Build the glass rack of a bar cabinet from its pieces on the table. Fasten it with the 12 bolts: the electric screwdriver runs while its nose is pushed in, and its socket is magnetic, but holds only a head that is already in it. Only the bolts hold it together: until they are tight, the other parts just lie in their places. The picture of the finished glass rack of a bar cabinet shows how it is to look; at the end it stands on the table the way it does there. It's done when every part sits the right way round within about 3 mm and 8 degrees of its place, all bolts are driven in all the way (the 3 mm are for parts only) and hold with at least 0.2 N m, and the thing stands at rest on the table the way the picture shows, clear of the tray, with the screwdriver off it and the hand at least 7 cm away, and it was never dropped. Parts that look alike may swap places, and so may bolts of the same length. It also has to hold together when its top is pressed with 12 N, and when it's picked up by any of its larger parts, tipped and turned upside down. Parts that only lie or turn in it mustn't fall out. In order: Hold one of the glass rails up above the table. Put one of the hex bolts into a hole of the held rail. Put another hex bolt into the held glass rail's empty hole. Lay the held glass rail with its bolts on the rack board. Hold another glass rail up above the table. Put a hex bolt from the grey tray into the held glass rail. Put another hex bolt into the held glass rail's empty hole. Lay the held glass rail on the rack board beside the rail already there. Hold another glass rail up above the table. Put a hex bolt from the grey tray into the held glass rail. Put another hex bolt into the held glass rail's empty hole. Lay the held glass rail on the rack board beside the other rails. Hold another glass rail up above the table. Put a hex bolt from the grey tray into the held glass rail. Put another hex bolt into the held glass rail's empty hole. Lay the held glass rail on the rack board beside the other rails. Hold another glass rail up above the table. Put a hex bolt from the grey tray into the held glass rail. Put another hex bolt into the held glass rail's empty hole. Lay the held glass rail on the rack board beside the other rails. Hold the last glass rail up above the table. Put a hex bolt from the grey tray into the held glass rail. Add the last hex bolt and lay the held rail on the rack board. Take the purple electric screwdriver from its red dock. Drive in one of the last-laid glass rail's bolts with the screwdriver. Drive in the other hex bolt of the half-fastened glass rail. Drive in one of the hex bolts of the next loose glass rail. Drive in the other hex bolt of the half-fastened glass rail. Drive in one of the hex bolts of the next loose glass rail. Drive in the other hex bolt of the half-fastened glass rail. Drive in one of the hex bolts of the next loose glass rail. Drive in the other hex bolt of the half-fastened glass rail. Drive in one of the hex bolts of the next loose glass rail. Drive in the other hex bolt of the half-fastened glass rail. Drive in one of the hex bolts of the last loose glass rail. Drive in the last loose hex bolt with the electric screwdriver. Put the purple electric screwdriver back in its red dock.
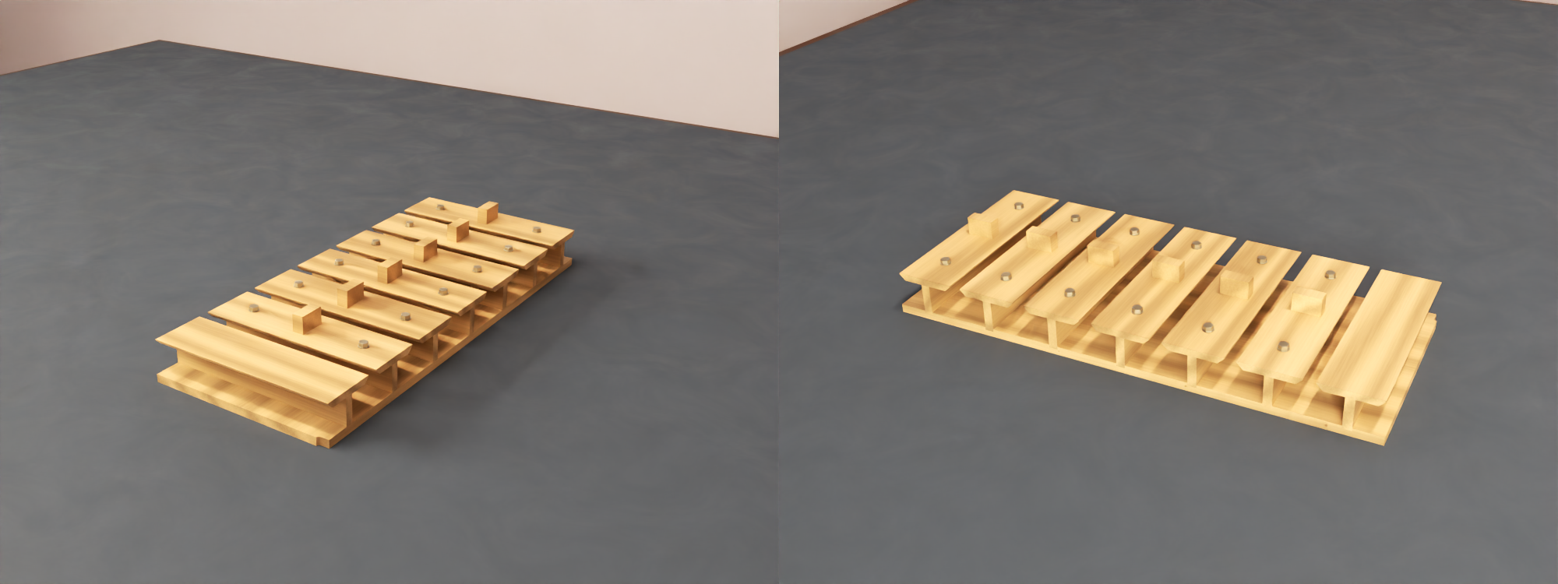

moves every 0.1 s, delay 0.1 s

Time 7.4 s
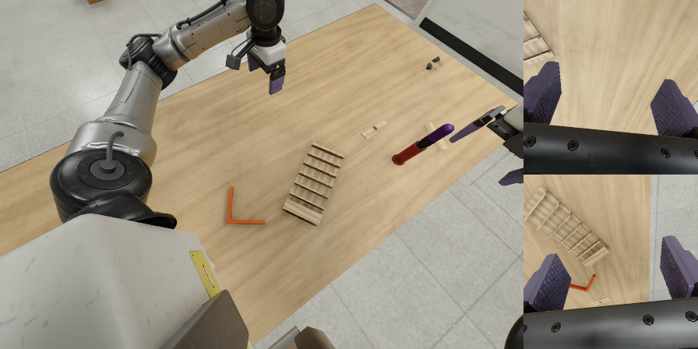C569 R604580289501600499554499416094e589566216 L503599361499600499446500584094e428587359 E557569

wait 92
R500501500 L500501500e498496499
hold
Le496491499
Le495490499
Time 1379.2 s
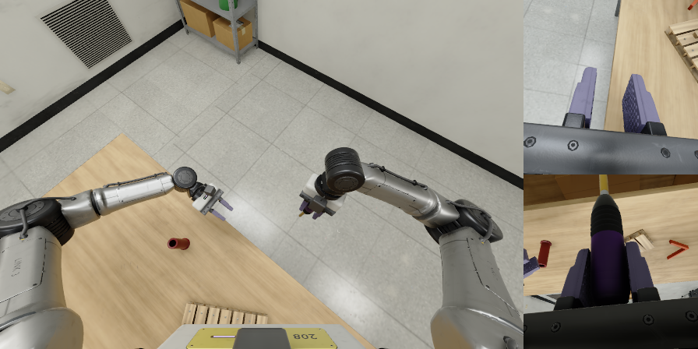C569 R531635275483594470586500449031e615615267 L467663272576543452447500415030e374606250 E500569

B481479586
B480481584
B480483582
B481485580
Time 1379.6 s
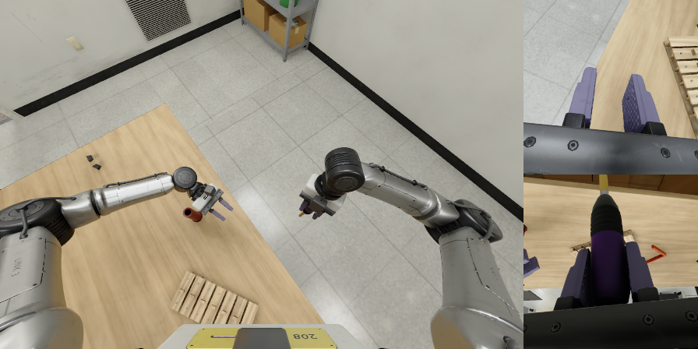C568 R530635276483594470586500449031e614614267 L466662273576543451446500416030e373606252 E500569

B481487576
B481489572
B482491569
B484493565
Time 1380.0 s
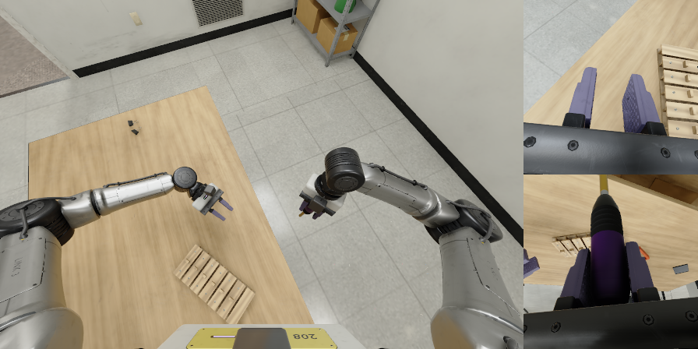C569 R531633275483594470586499449031e614612266 L467660272576543451446500416030e374604252 E500569

B485494559
B487495554
B488496549
B490498543
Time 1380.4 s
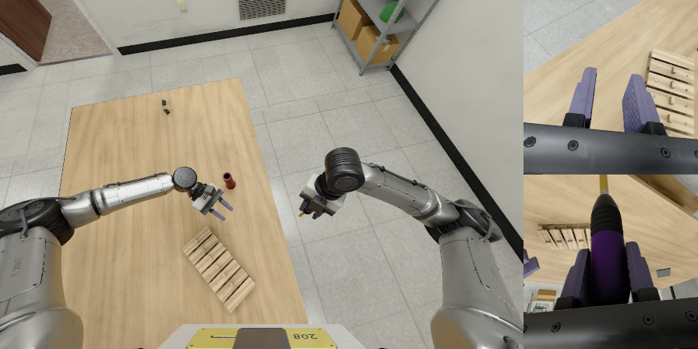C568 R535634278482594471585499447031e618613268 L471662277575543450444500417030e378605257 E500569

B491499536
B493499530
B495499523
B496499517
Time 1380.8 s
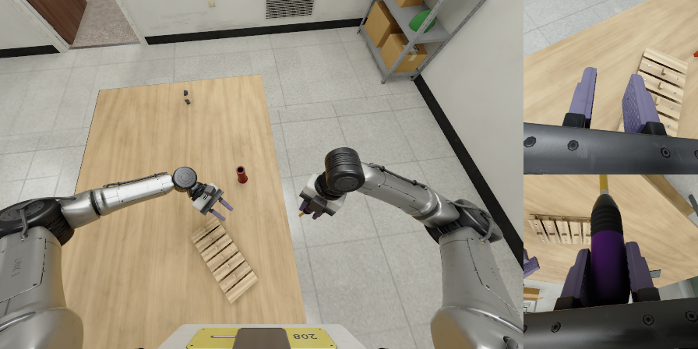C568 R533634276482594471584500445031e616614264 L469662276574543448443500418030e375606258 E500569

B498499510
hold
hold
hold
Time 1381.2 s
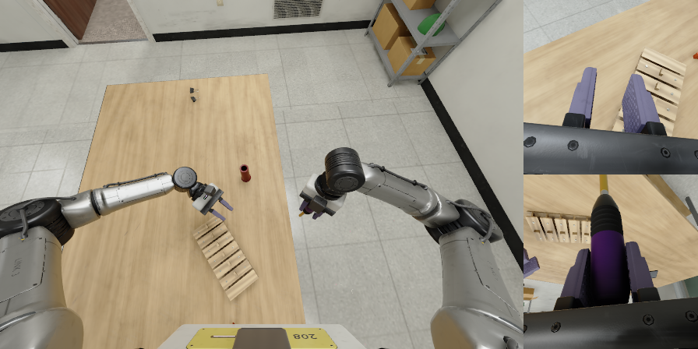C568 R536631277481594471583500444031e619611263 L472659278573543447441500419030e378603262 E500569

hold
hold
hold
hold
hold
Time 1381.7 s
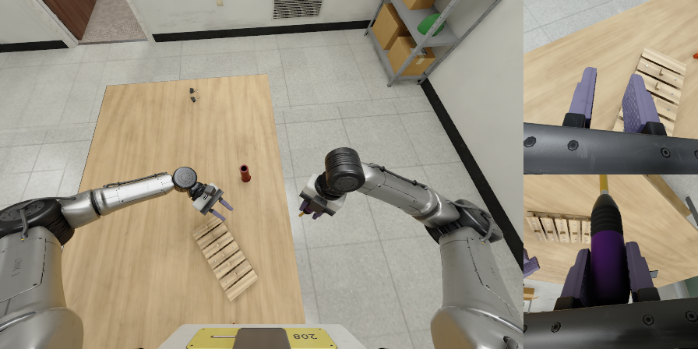C568 R536631277481594471583500444031e619611263 L472659278573543447441500419030e378603261 E500569

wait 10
R499499502
R495499505500501500500
R489499510500503500500e491499510
R482499517500504500500e487492519
R476498525501505500500
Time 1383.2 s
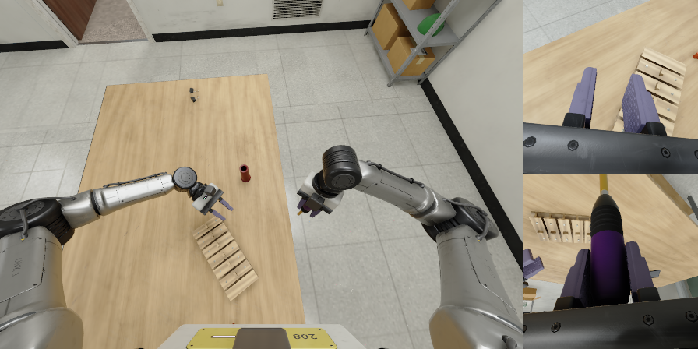C568 R533631279480594472581499442031e615610268 L472659278573543447441500419030e378603262 E500569

R471497531501507500500
R466498533501508500500
R463498535501509500500
R461498535501509500500
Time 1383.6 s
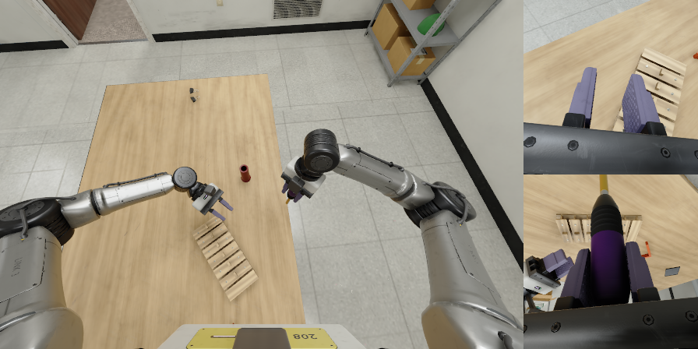C568 R520631292478594474575500434031e602610278 L472659278573543447441500419030e378603261 E500569

R461499535500509500500
R461500534500509500500
R462501533501509500500
R463500533501509500500
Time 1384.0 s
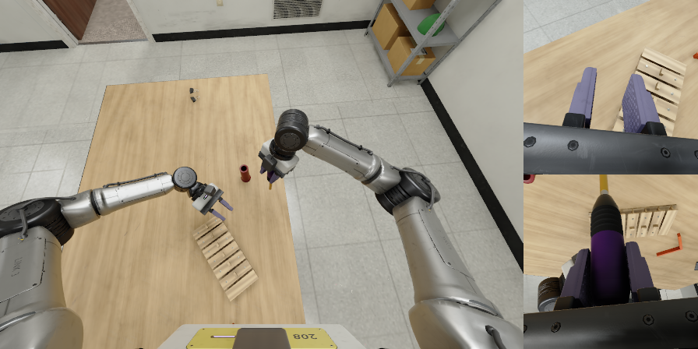C568 R504631306475594477566499425031e585609286 L472659278573543447441500419030e378603261 E500569

R464499533500509501500
R465500533500508501500
R466501532501508500500
R470503528501507500500e467489509
